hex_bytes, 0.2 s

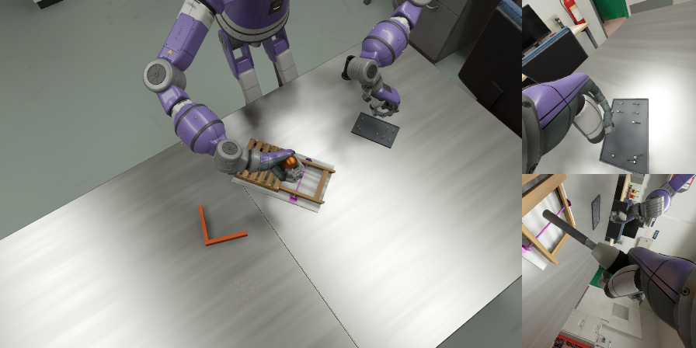R 86 915 436, 69 38 -61, 67 -1 75, 0, tips 35 63 103, 20 36 70, 5 36 69, -9 32 63. L 381 1031 736, -1 99 -13, -100 -2 -7, 0, tips 17 -41 106, 19 -54 107, 7 -45 63, -10 -43 56. Base. Camera 1100, -3 89 45, 100 3 0

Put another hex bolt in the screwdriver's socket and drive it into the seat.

7548DD78E7DE7178F1FFF8008008008008008008008008008008008008AB9207506509B6980FFF800800800800800800800800800800800800800800800
